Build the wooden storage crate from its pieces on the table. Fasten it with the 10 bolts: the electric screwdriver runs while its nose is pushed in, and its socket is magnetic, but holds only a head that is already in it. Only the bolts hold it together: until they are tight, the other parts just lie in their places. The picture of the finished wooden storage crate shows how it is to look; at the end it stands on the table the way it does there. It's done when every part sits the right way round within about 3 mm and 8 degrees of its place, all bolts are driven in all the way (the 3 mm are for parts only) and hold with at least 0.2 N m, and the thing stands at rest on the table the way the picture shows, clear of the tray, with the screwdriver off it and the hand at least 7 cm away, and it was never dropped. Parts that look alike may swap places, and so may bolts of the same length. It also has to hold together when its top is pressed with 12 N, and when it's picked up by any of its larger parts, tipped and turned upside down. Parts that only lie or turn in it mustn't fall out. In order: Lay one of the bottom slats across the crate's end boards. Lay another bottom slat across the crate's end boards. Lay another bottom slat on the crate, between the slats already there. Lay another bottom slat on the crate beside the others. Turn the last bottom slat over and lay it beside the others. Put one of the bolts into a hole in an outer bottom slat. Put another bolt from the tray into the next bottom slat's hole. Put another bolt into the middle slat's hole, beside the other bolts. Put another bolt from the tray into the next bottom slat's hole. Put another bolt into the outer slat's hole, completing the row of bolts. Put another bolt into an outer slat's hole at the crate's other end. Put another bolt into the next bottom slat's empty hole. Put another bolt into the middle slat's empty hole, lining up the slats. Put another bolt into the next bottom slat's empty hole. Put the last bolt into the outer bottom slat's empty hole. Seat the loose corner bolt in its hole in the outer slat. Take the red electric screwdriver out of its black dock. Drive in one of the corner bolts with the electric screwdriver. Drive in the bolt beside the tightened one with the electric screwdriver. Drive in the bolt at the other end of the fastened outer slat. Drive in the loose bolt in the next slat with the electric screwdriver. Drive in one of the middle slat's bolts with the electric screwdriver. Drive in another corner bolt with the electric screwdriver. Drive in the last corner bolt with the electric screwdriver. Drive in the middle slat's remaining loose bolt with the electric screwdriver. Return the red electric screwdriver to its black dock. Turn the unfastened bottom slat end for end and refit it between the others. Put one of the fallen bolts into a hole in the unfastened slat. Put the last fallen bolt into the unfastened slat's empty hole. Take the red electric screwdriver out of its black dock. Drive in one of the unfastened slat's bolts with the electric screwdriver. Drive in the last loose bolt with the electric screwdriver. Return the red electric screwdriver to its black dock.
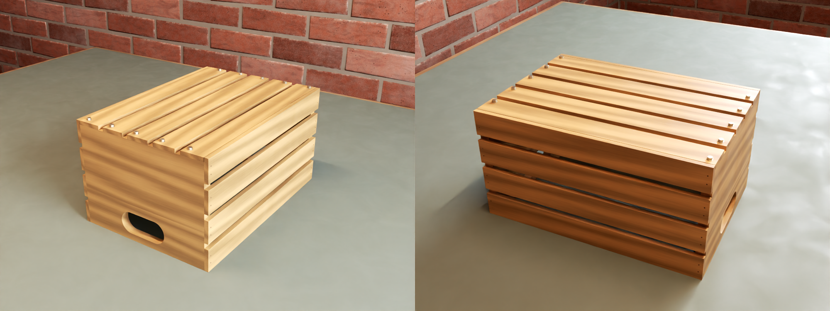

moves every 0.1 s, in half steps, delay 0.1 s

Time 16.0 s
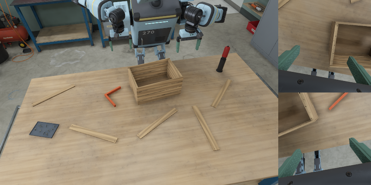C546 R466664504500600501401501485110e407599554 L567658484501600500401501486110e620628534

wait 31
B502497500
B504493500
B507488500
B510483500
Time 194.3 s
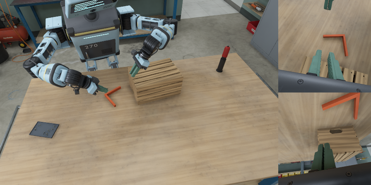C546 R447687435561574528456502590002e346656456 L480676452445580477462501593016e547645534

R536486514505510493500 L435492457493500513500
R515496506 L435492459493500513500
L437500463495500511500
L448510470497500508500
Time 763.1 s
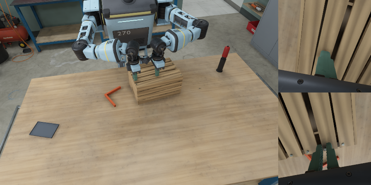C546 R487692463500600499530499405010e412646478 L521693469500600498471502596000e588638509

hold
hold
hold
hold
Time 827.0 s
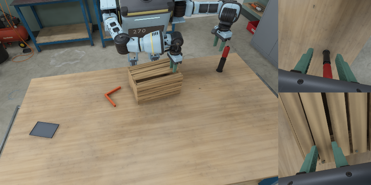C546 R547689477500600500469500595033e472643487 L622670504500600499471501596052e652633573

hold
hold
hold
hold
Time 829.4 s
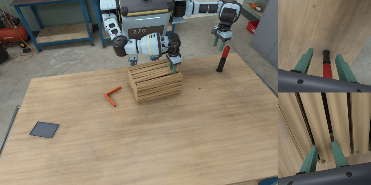C546 R547692478506600501469501595033e468646486 L622670504500600499471501596052e652633573

R502502500500500498500
hold
hold
hold
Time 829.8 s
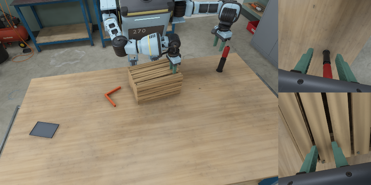C546 R547692477507600501469501595033e468646486 L622670504500600499471501596052e652633573

hold
hold
hold
hold
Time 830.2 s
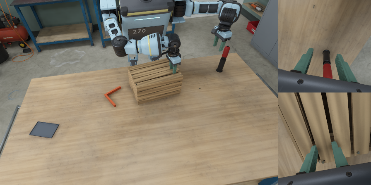C546 R547692478507600501469501595033e468646486 L622670504500600499471501596052e652633573

hold
hold
hold
hold
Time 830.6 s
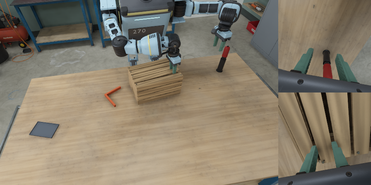C546 R547692478507600501469501595033e468646486 L622670504500600499471501596052e652633573

hold
hold
hold
hold
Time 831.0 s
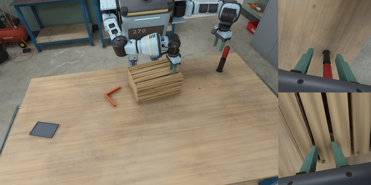C546 R547692478507600501469501595033e468646486 L622670504500600499471501596052e652633573

hold
hold
hold
hold
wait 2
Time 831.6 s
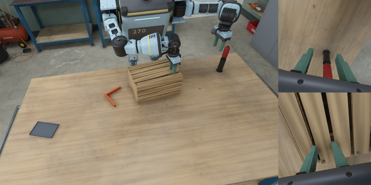C546 R547692478507600501469501595033e468646486 L622670504500600499471501596052e652633573

hold
hold
hold
hold
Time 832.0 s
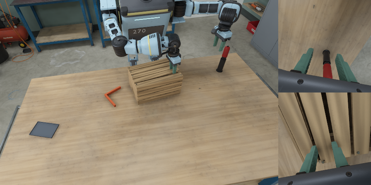C546 R547692478507600501469501595033e468646486 L622670504500600499471501596052e652633573

hold
hold
hold
hold
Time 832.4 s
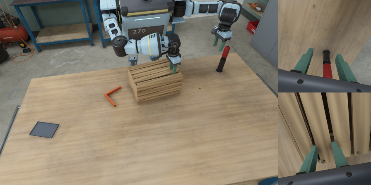C546 R547692478507600501469501595033e468646486 L622670504500600499471501596052e652633573

hold
hold
hold
hold
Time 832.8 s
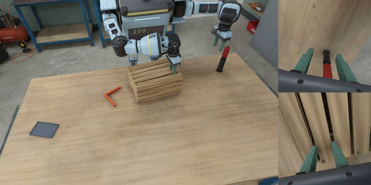C546 R547692478507600501469501595033e468646486 L622670504500600499471501596052e652633573

hold
hold
hold
hold
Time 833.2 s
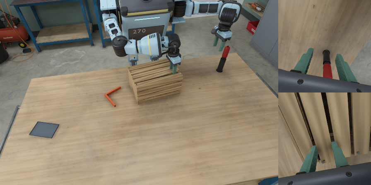C546 R547692478507600501469501595033e468646486 L622670504500600499471501596052e652633573

hold
hold
hold
hold
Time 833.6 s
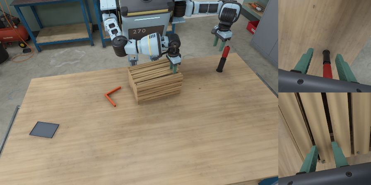C546 R547692478507600501469501595033e468646486 L622670504500600499471501596052e652633573

hold
hold
hold
hold
hold
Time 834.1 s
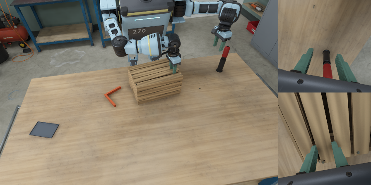C546 R547692478507600501469501595033e468646486 L622670504500600499471501596052e652633573

hold
hold
hold
hold
